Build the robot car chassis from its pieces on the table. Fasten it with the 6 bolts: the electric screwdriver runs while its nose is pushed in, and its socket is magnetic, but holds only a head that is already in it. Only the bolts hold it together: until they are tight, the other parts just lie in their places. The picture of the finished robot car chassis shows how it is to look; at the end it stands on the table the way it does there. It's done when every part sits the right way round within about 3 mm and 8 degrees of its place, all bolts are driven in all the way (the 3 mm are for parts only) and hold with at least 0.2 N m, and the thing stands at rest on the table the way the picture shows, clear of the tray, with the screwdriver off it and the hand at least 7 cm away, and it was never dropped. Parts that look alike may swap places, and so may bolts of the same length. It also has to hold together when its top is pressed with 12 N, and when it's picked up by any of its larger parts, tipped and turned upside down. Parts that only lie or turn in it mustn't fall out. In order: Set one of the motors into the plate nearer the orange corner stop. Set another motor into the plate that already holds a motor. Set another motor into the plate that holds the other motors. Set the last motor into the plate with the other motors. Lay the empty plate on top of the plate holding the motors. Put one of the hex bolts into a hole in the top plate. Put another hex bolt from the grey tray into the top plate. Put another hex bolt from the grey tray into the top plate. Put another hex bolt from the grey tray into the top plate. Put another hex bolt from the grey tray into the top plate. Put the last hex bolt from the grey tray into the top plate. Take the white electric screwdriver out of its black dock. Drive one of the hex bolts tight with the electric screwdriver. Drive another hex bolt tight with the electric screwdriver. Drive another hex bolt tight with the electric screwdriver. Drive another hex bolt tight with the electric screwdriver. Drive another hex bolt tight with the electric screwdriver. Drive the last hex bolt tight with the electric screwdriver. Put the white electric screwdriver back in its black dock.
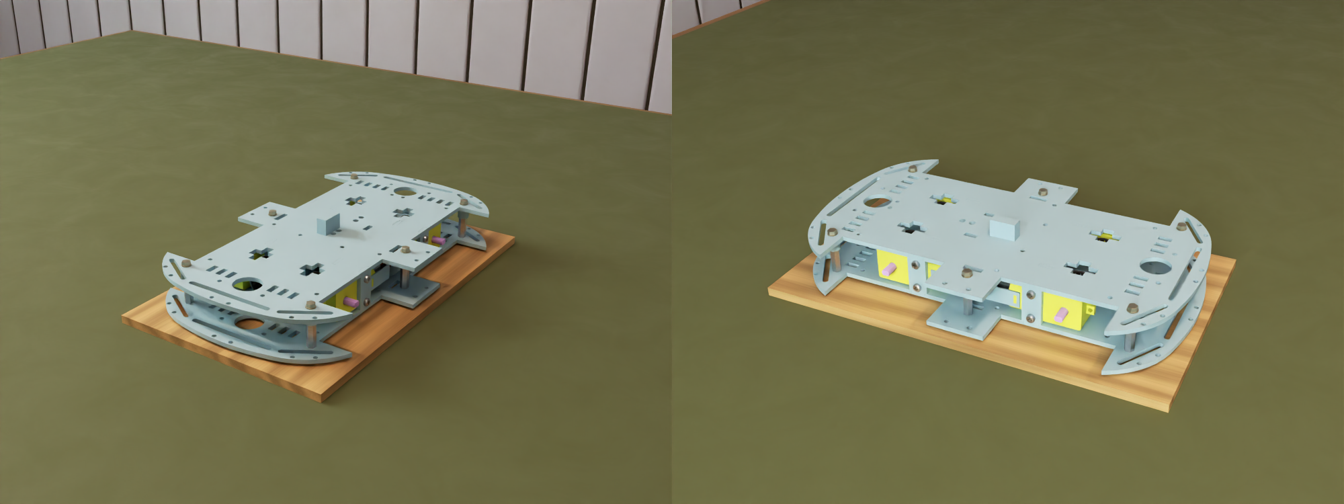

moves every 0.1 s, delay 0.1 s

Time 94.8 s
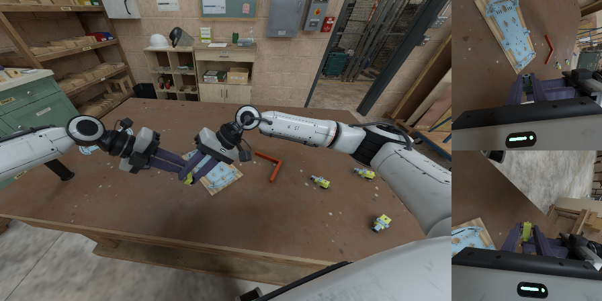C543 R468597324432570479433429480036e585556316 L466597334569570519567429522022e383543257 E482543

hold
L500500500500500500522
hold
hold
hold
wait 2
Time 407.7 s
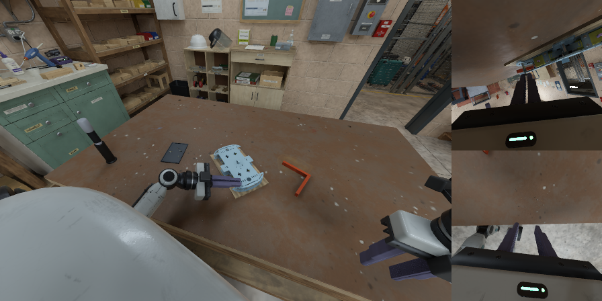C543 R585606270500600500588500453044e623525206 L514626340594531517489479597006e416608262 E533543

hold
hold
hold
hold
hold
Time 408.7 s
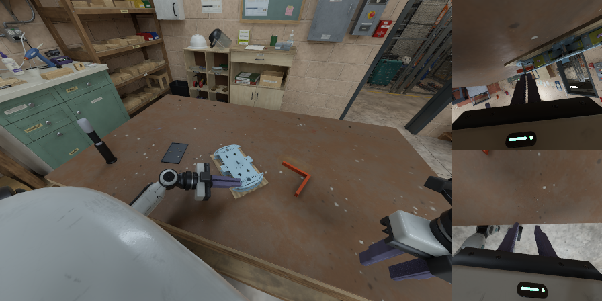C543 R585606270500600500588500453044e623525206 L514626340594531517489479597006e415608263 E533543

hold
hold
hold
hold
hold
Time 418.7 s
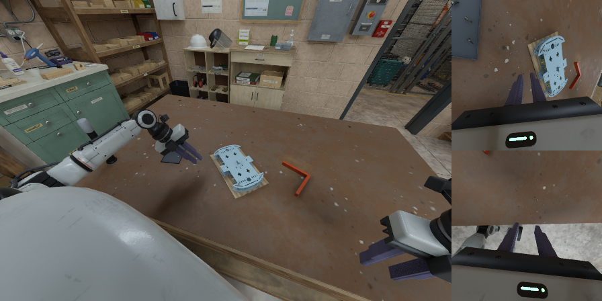C543 R585606270500600500588500453044e623525206 L465622370549586509586450511020e392573302 E533543

L467503521509525517500
L466502521507525517500
L466502522506526517500
L467502521505527516500
L467503520504528516500
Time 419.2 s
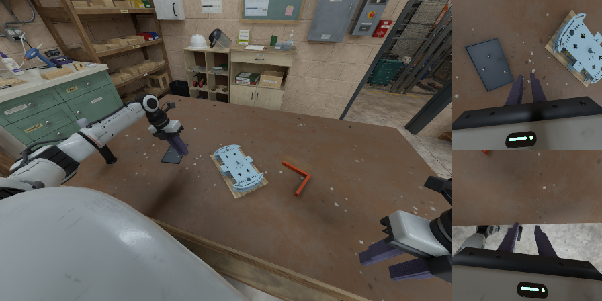C543 R585606270500600500588499453044e623525206 L446623382523597504589480460020e397566313 E533543

L467503521502528516500
L468503522501527515500
L470505520500526514500
L473509517499522513500
L480513512498516510500
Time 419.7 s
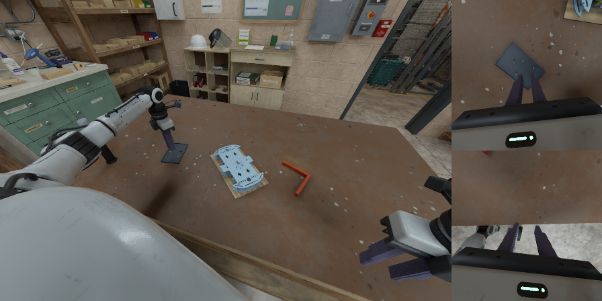C543 R585606270500600500588499453044e623525206 L429625393497600500560502420020e408563322 E533543

L488517508499511506500
L494519505500506503500
L497517502
L499510500501501501500
hold
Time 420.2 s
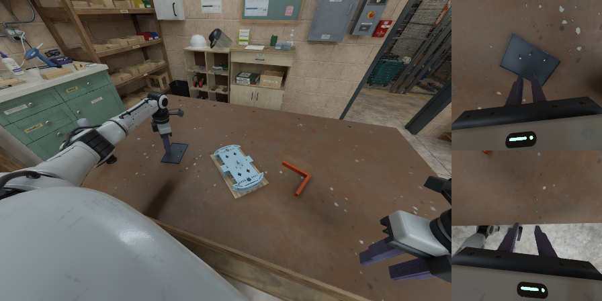C543 R585606270500600500588500453044e623525206 L423634396489599499547505412020e411565323 E533543

L500500500500500500500
hold
hold
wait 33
L500500500500500500494
L499501501
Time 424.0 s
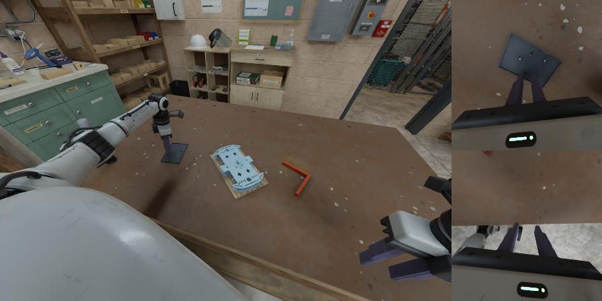C543 R585606270500600500588500453044e623525206 L423634396488599499547505412020e411565323 E533543

L499503502500501500500
L499505501500502500504
L499505500
L500504500
L500503500
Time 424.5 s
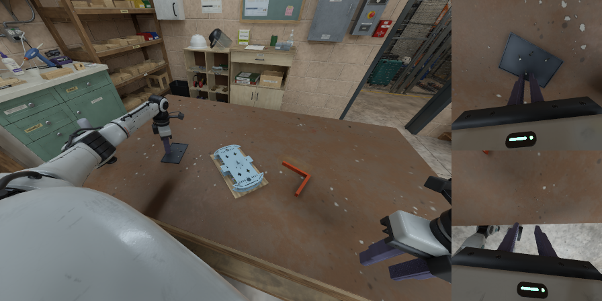C543 R585606270500600500588500453044e623525206 L423636396488599500546505411014e412566324 E533543

L500504500
L500504500
L501504500
L501504500
hold
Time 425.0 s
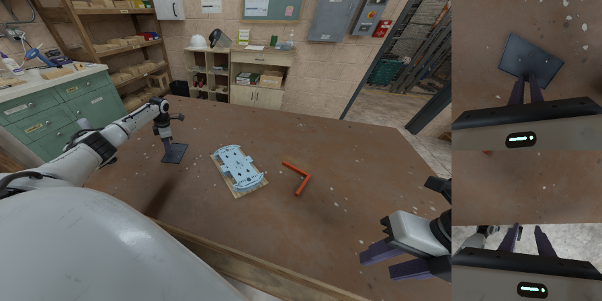C543 R585606270500600500588500453044e623525207 L423637397488599500546505411014e412566324 E533543

hold
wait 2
Le503506499
hold
L500504500500500500486
hold
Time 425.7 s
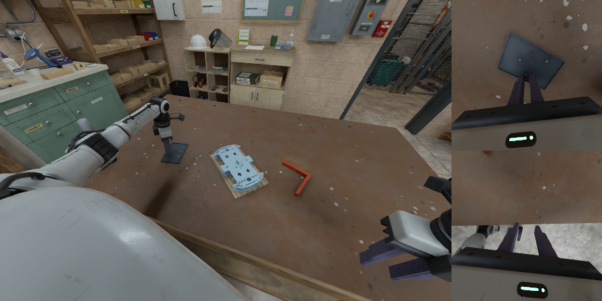C543 R585606270500600500588500453044e623525207 L423637396488599500546506411014e413567324 E533543

hold
L501504499499500499500
hold
hold
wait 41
L501498499500499499500
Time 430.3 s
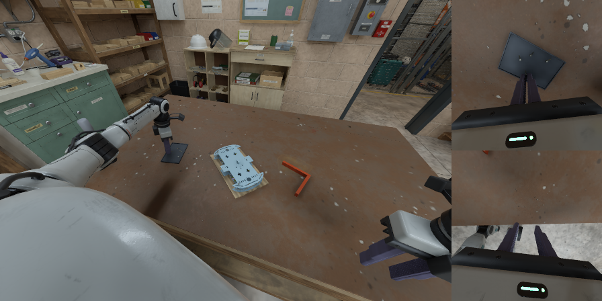C543 R585606270500600500588500453044e623525207 L423637397488599500546506411006e413567323 E533543

L502488499500498499500
L507477497503492497500
L516473493506482492500
L521479491508475489500
L522488491507472488500
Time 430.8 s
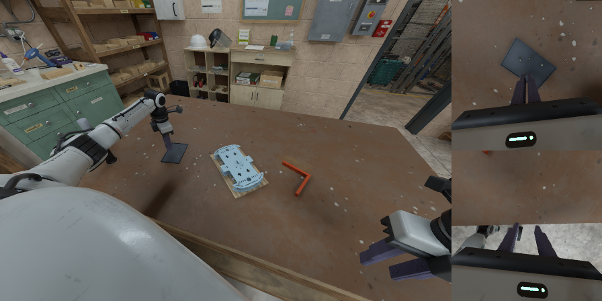C543 R585606270500600500588500453044e623525206 L429627394497600507567507426006e405566319 E533543

L523495491506472487500
L523498491506472485500
L523498491505472484500
L523498491503472484500
L524497491502473483500
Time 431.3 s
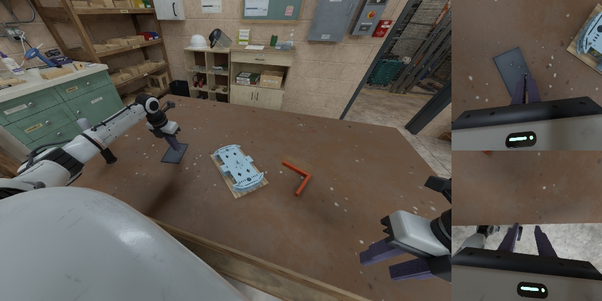C543 R585606270500600500588500453044e623525206 L442625389517596522595490472006e395570309 E533543

L524496491501473482500
L523495491500474482500
L523496491499474482500e501524478
L523497491498475481500
L523496491498476480500
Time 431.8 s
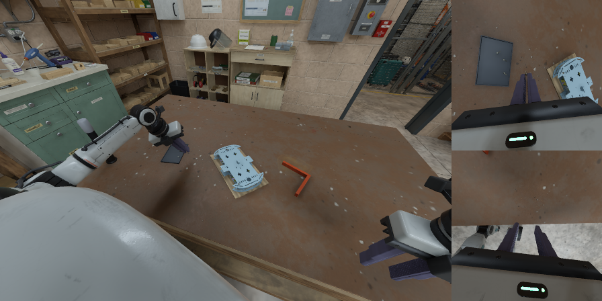C543 R585606270500600500588500453044e623525206 L455623384535587535588457520006e394581297 E533543

L522496491497476479500
L523496490496477478500
L523496490495478477500
L522495491494479477500
L522495491493480477500
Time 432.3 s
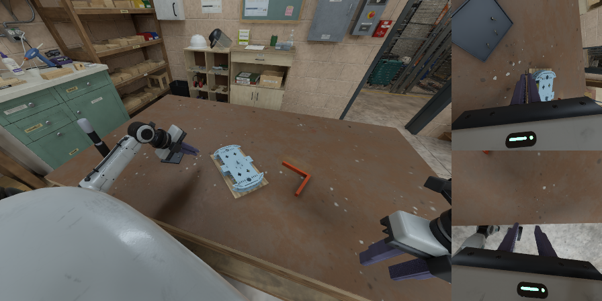C543 R585606270500600500588500453044e623525206 L467620378551572547546431556006e402597283 E533543

L523495489492481476500
L523495489491482475500
L523495490491483475500
L522495491490485475500
L522495490490486474500
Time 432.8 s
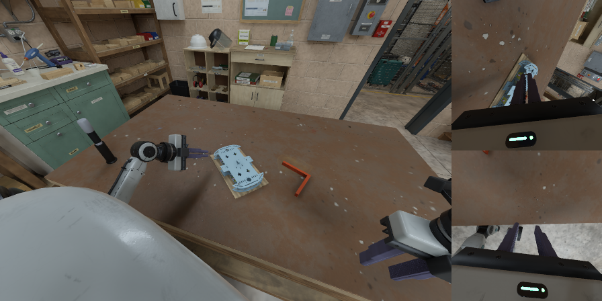C543 R585606270500600500588500453044e623525206 L480617372564553556489434575006e418609268 E533543

L522494490490487473500
L523494490489488473500
L523495489488489473500
L522495489487490473500
L520498491488492474500
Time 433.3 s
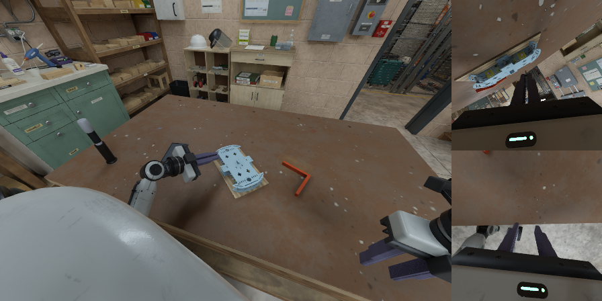C543 R585606270500600500588500453044e623525206 L491614367571533562448465578006e433613255 E533543

L518504492489495477500e513499482
L514509493492496481500e496498487
L510512495494497486500e489498491
L506514497496499492500
L503516499498500496500
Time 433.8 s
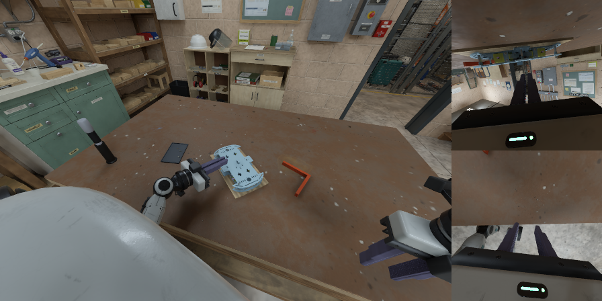C543 R585606270500600500588500453044e623525206 L499619364575516564435501576006e438613246 E533543

L501513500e499500499
L500506500
hold
hold
hold
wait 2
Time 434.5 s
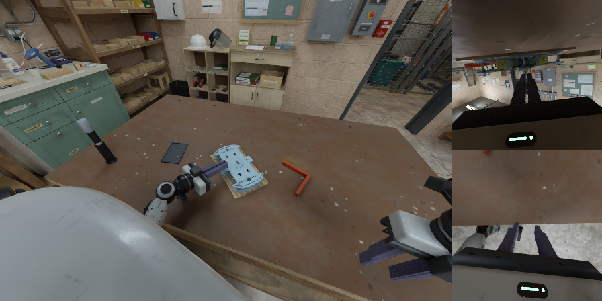C543 R585606270500600500588500453044e623525206 L500622363575516564435503576006e438613246 E533543

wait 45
L501501500
L501503500
L500504499
L500503499
L500502500
L501502501
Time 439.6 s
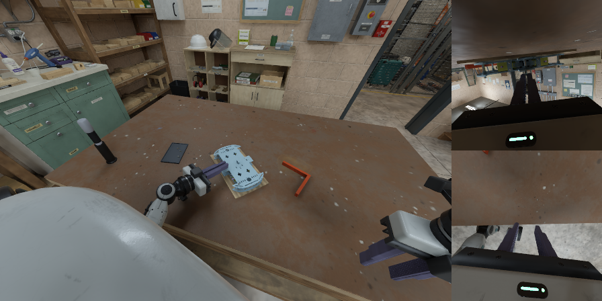C543 R585606270500600500588500453044e623525206 L500624363575516564435503576006e438613246 E533543

L501502501
L499502501
hold
L499502500
L499502499
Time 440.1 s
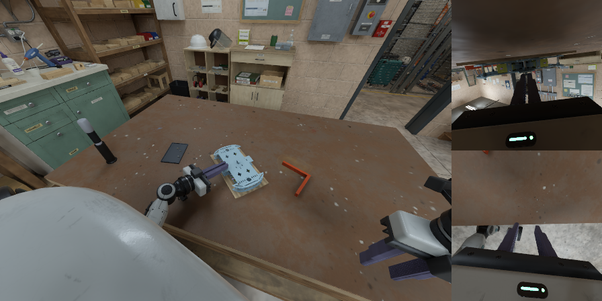C543 R585606270500600500588500453044e623525206 L500625364575516564435502576006e438613246 E533543

L500502498
L501503498
L502503498499500500500
L502503499
L502504500
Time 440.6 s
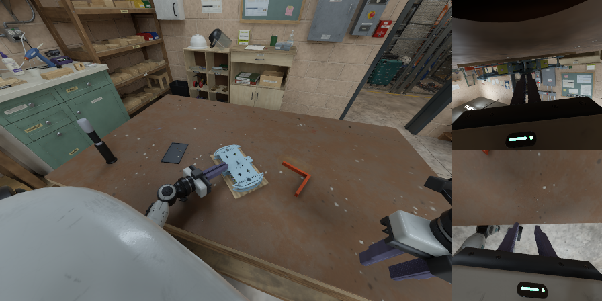C543 R585606270500600500588500453044e623525207 L500625363575515565434503575006e439613246 E533543

L501504501
L499503502
L498503502
L498502500
L498502499
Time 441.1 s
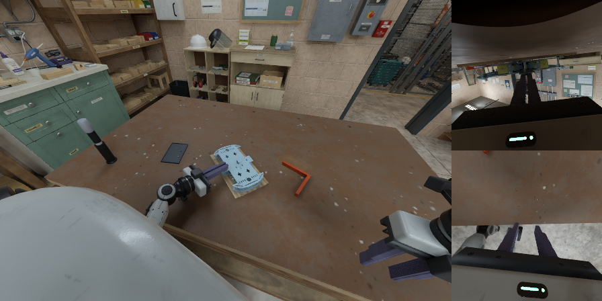C543 R585606270500600500588500453044e623525207 L500625364575515564435503576006e438613246 E533543

L499502497
L500502497
L500503498
L500503499
hold
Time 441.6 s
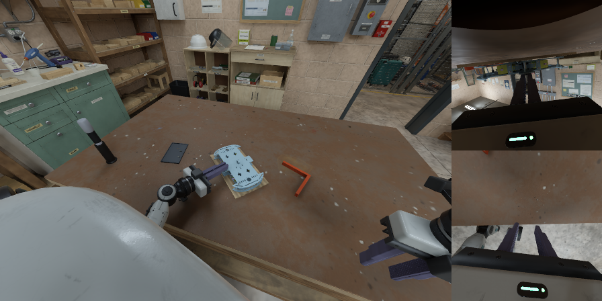C543 R585606270500600500588500453044e623525207 L500625364575515564434503575006e439613246 E533543

hold
L500503499
hold
hold
hold
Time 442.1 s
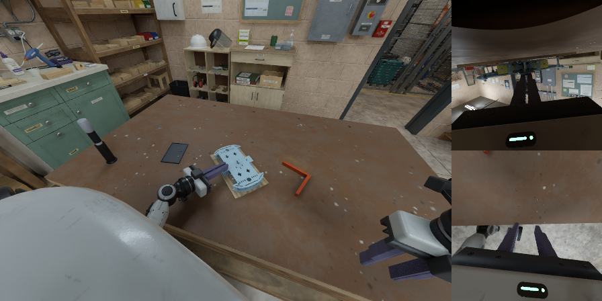C543 R585606270500600500588500453044e623525207 L500625364575515564435503576006e439613246 E533543

Le482498503
hold
hold
hold
hold
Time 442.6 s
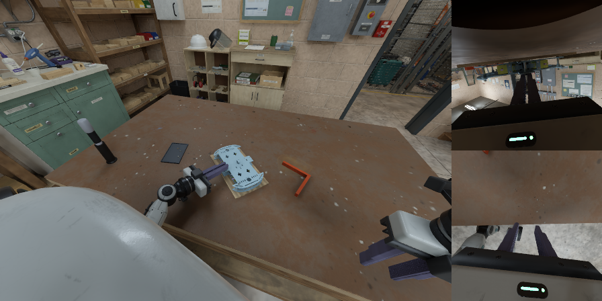C543 R585606270500600500588500453044e623525207 L500625364575515564435503576006e434613247 E533543

hold
hold
hold
hold
hold
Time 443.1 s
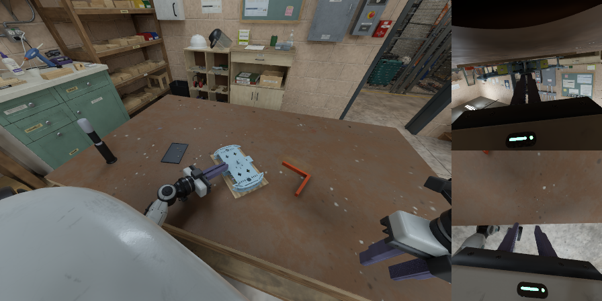C543 R585606270500600500588500453044e623525207 L500625364575515564435503576006e434613247 E533543

hold
hold
hold
hold
hold
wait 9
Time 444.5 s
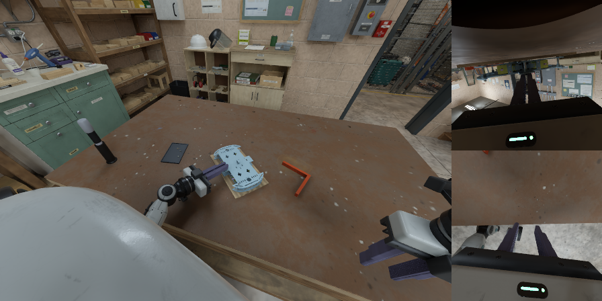C543 R585606270500600500588500453044e623525207 L500625364575515564435503576006e434613247 E533543

hold
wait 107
L500503499499500501514
L500503499499500501508
hold
hold
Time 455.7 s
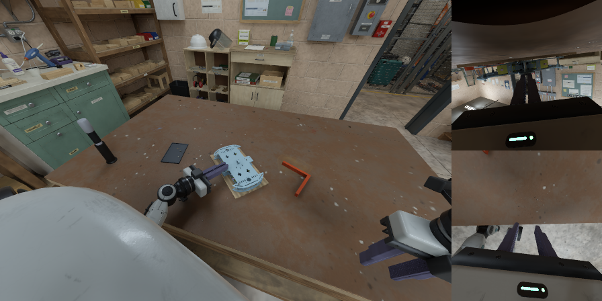C543 R585606270500600500588500453044e623525207 L500626364575516565434503575008e434612247 E533543

L500500500500500500500
L498493499
L495484498501500501506
L490479500504502508500
L484480504508504516500
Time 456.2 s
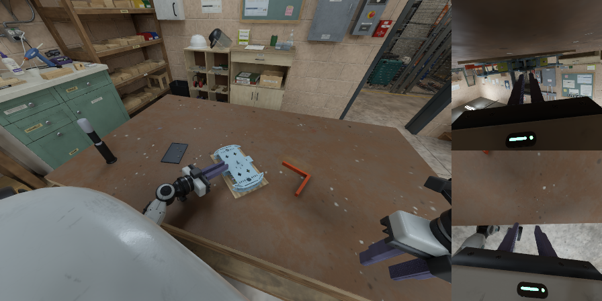C543 R585606270500600500588500453044e623525206 L498622363575517564435500576014e431612247 E533543

L481487509511505522500
L480496511512507525500
L480501513513509527500
L479503514513510527500
L479503514512511526500
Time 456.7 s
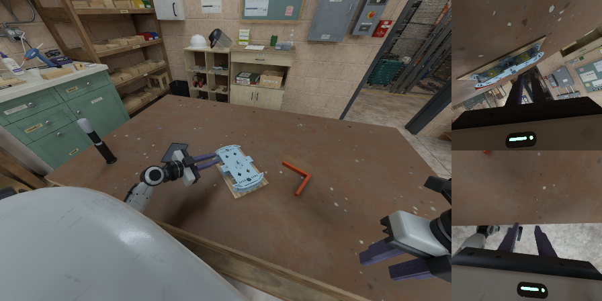C543 R585606270500600500588500453044e623525206 L487618368571537560455457578020e415608259 E533543

L480503514512513526500
L481504514511514526500
L481504514511515525500
L481505513510516525500
L481505513509517524500
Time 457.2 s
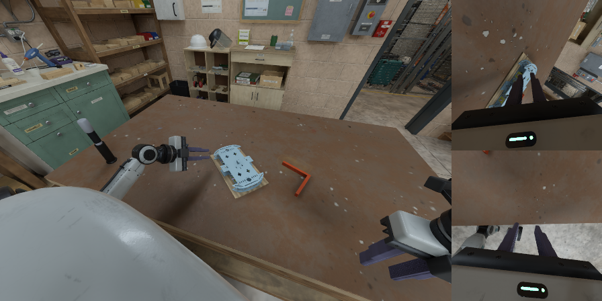C543 R585606270500600500588500453044e623525206 L477619375564555554500430572020e403600273 E533543

L480504513509518523500
L479504512509519523500
L479503512508521523500
L478503513507521522500
L478503513506522521500
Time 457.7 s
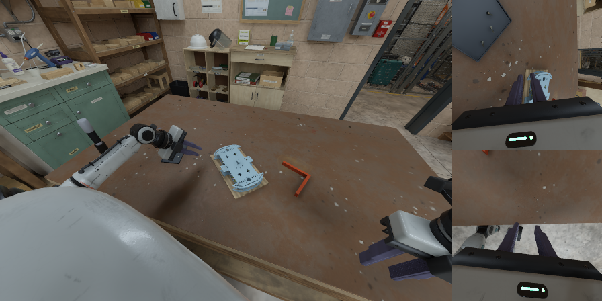C543 R585606270500600500588500453044e623525206 L465622383550575543560434545020e392582293 E533543

L479503512505523521500
L479502512504524520500
L478502512503525519500
L478503512503525518500
L479503512502526517500
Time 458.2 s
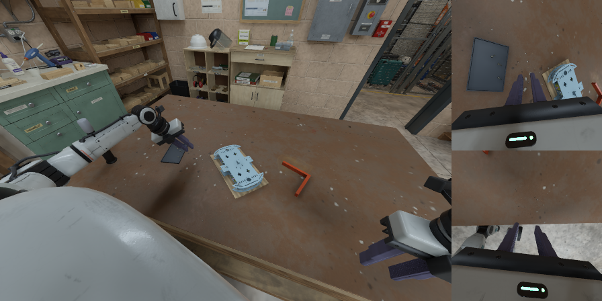C543 R585606270500600500588499453044e623525206 L453623390536589529592461504020e392569306 E533543

L479503512501527517500
L479502513500527516500
L479502512499527515500
L479502512499528514500
L481504512498528513500
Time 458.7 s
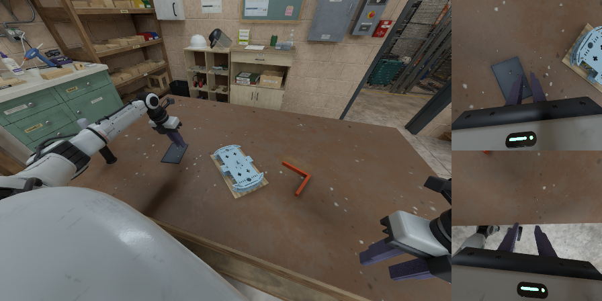C543 R585606270500600500588499453044e623525206 L442624396521596516591487460020e401566316 E533543

L481507511497527512500
L485511509497522510500
L489515507497516508500
L493518505498510505500
L496519503500505502500
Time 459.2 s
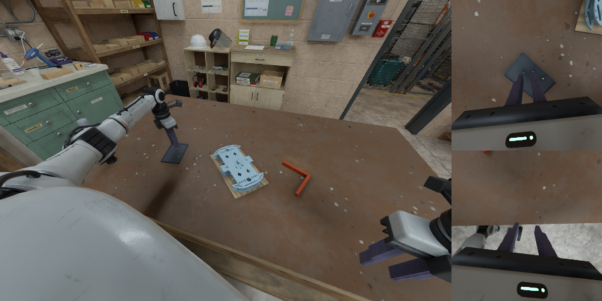C543 R585606270500600500588499453044e623525206 L433630402505600503564499423020e416564326 E533543

L498513501501502501500
L499505500
hold
L500500500500500500500
hold
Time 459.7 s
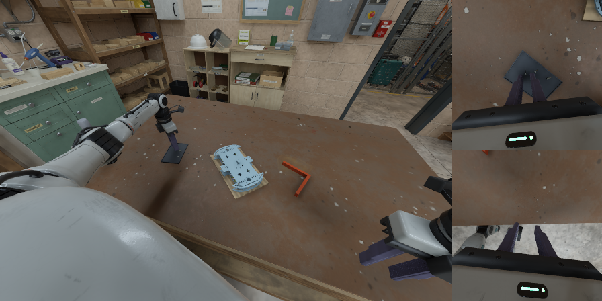C543 R585606270500600500588500453044e623525206 L432635402504600503562500421020e416565326 E533543

hold
hold
hold
hold
hold
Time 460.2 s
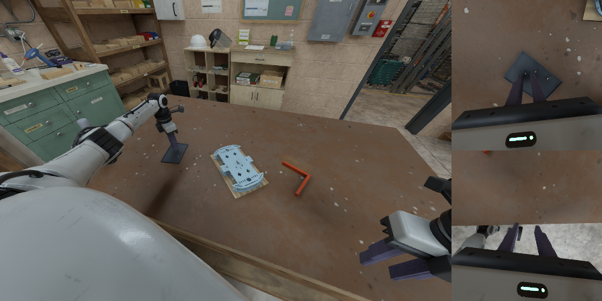C543 R585606270500600500588500453044e623525206 L432635402504600503562500421020e416565326 E533543

hold
hold
hold
hold
hold
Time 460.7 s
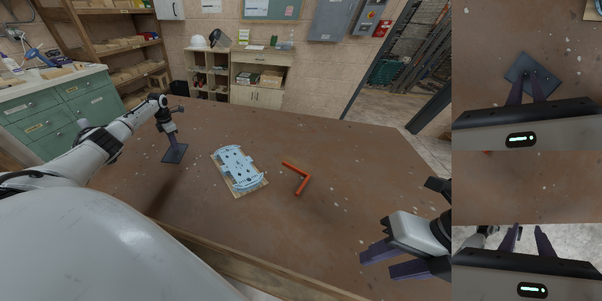C543 R585606270500600500588500453044e623525206 L432635402504600503562500421020e416565326 E533543

hold
hold
hold
hold
hold
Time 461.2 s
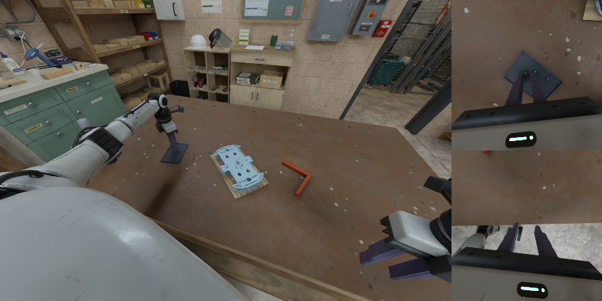C543 R585606270500600500588500453044e623525206 L432635402504600503562500421020e416565326 E533543

hold
hold
hold
hold
hold
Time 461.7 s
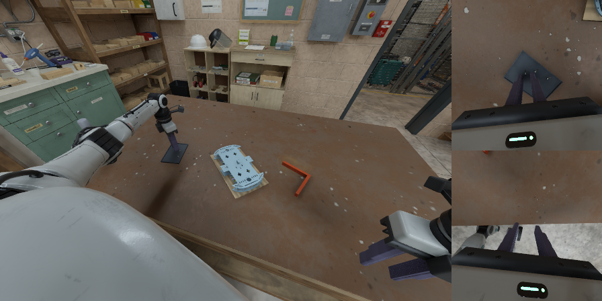C543 R585606270500600500588500453044e623525206 L432635402504600503562500421020e416565326 E533543

hold
hold
hold
hold
hold
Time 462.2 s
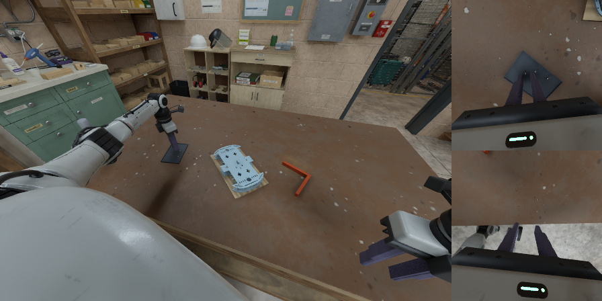C543 R585606270500600500588500453044e623525206 L432635402504600503562500421020e416565326 E533543

hold
hold
hold
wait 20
L500501501500501500494
L500503501
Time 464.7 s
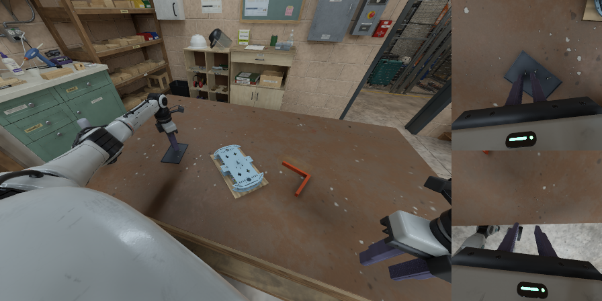C543 R585606270500600500588500453044e623525206 L432635403504600503561500421020e417565326 E533543

L501504501500501500500
L500504500500501500504
L500503500500500500500
L500504500
L500504500
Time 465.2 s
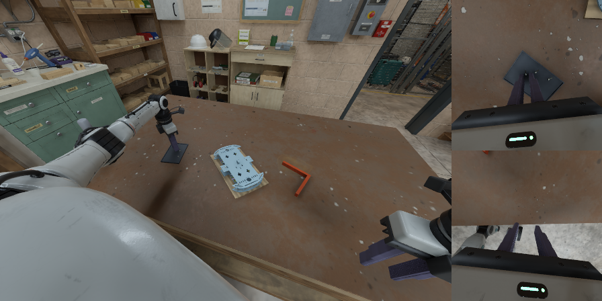C543 R585606270500600500588500453044e623525206 L432637403504600503561500420014e417566326 E533543

L500503500
L501503500
L501504500
L501504500500500500486
hold
hold
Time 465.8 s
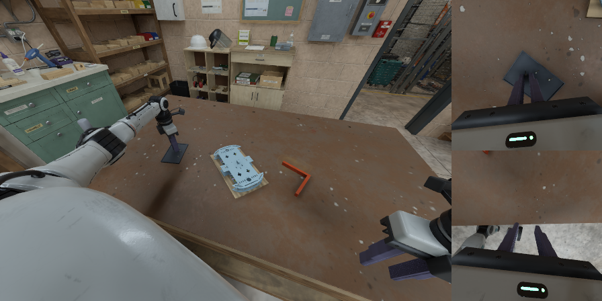C543 R585606270500600500588500453044e623525207 L432638403504600503561500420014e418566327 E533543

hold
L500504500
hold
hold
hold
